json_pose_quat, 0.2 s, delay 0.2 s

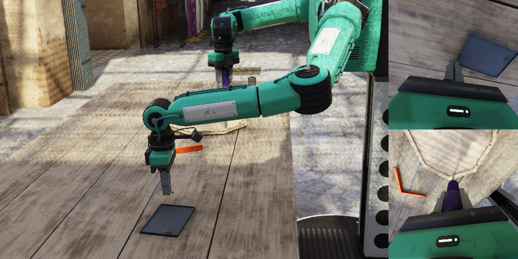R 455 29 187, 0 -1 -100, -71 -70 1, 33. L 553 624 44, -2 -4 -100, -3 100 -4, 2. Base. Camera 268 1773 589, 17 -94 -31, -99 -16 -5
{"right": {"position": [0.455, 0.029, 0.187], "rotation": [0.004, 0.923, -0.385, 0.001], "gripper": 0.033}, "left": {"position": [0.553, 0.624, 0.044], "rotation": [0.009, 0.016, -1.000, 0.018], "gripper": 0.002}, "base": [0.000, 0.000, 0.000]}

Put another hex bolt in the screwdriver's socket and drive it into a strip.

{"right": {"position": [0.455, 0.029, 0.184], "rotation": [0.002, 0.923, -0.385, 0.000], "gripper": 0.023}, "left": {"position": [0.553, 0.525, 0.054], "rotation": [0.045, 0.095, -0.992, 0.071], "gripper": 0.000}}
